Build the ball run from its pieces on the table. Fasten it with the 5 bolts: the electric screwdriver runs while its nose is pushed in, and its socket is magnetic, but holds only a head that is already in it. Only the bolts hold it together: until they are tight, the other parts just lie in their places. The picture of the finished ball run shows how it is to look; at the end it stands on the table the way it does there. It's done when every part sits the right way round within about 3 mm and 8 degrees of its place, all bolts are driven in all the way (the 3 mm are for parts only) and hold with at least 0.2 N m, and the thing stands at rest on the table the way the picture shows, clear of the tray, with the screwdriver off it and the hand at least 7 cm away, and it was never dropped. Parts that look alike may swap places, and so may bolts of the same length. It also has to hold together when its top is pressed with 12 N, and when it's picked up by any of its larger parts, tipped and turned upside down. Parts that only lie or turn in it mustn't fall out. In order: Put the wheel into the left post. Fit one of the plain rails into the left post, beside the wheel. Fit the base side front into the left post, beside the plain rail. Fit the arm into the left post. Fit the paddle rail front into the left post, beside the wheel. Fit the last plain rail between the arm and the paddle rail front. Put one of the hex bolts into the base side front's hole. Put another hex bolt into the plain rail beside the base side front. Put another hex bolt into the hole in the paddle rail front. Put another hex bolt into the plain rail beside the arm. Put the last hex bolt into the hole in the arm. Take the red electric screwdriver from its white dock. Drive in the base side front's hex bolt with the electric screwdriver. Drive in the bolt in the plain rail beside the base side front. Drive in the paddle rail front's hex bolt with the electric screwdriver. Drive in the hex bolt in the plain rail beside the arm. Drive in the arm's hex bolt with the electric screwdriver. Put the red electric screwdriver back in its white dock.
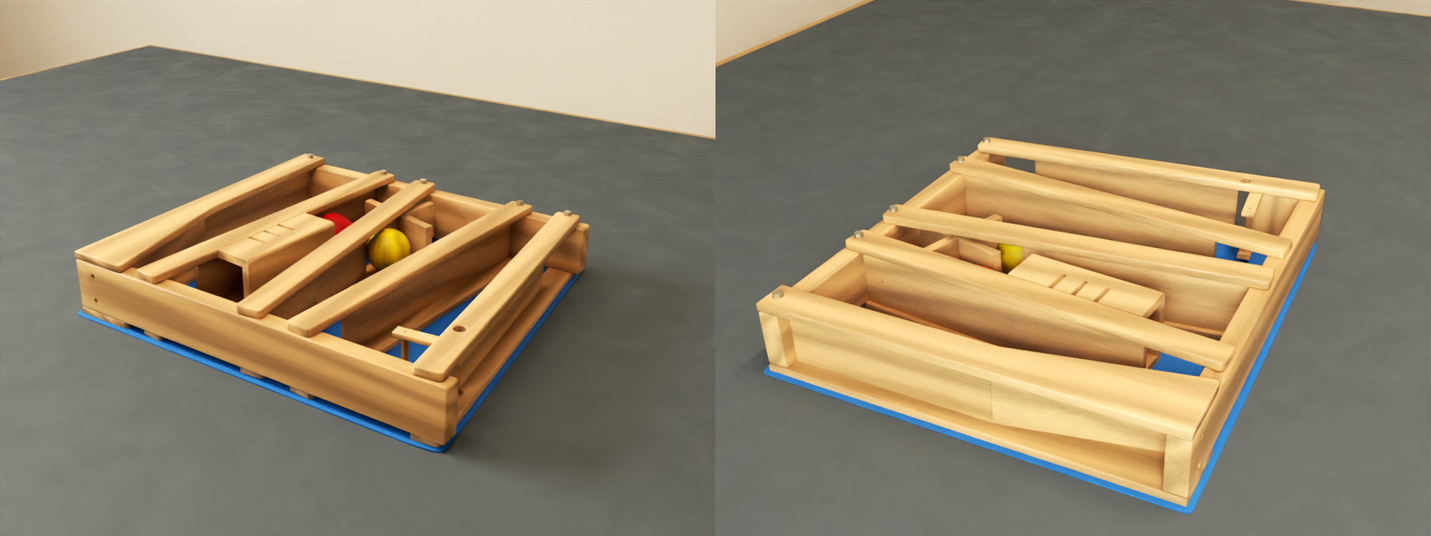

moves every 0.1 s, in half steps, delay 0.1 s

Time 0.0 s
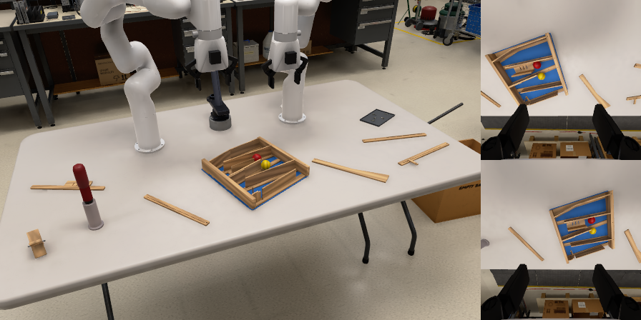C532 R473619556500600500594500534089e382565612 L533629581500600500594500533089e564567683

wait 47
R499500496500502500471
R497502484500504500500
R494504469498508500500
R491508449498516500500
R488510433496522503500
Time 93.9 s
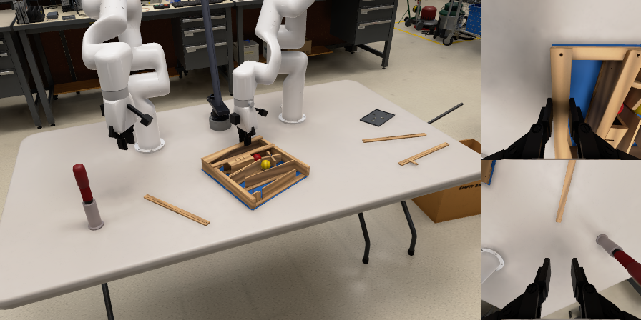C532 R403651524499600500466500406031e388566627 L496690592500600501560501420023e543565659

L502504510
L500506510
hold
hold
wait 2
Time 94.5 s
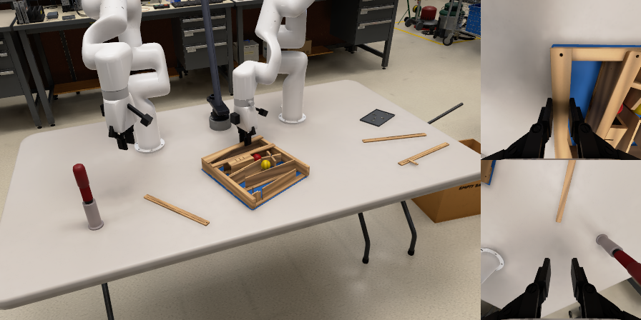C532 R403651524499600500466500406031e388566627 L497690592500600500560500420023e543565660

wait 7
L499506508
L501504506502500502515
L501504506502500502512
hold
L502504502
hold
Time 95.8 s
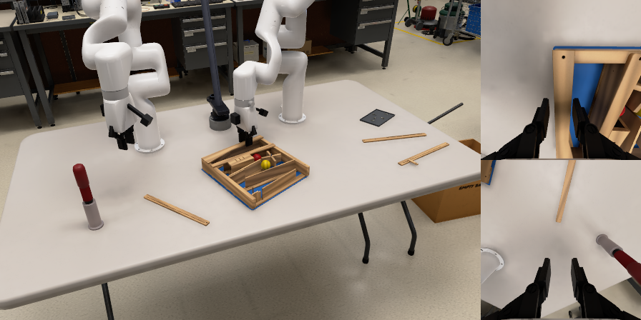C532 R403651524499600500466500406031e388566627 L497691593500600501560501420036e543565660

L500498498
L500494498
L500482500
L500472500
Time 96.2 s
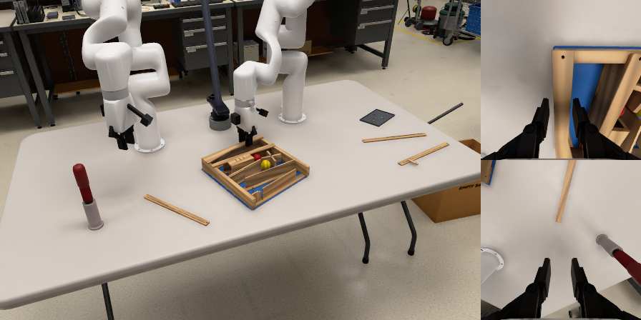C532 R403651524499600500466500406031e388566627 L497691593500600501560501420035e543565660

L500462500
L500456500
L500462500
L500476502
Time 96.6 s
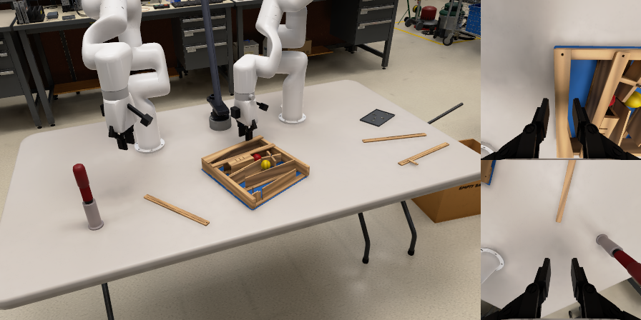C532 R403651524499600500466500406031e388566627 L497683593499600500560501420035e545564667

L500486500
hold
hold
hold
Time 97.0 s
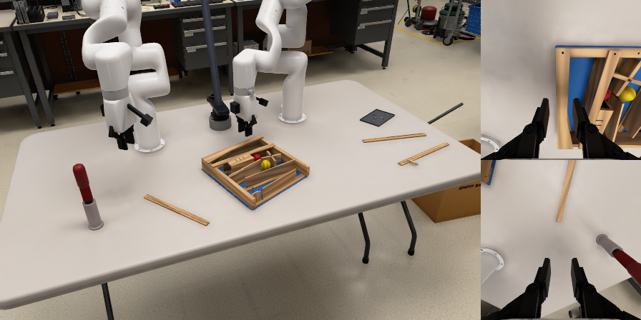C532 R403651524499600500466500406031e388566627 L497680593500600501560501420035e545564669

hold
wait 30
L508500499
L517500493
L538500485
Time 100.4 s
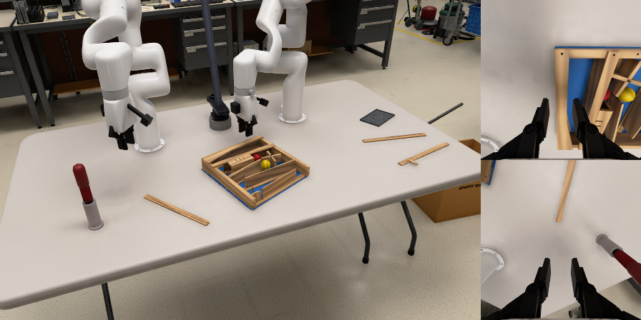C532 R403651524499600500466500406031e388566627 L498680593500600501560501420035e545564669

L559500479
L584498472
L594494468500502500500
L602494467
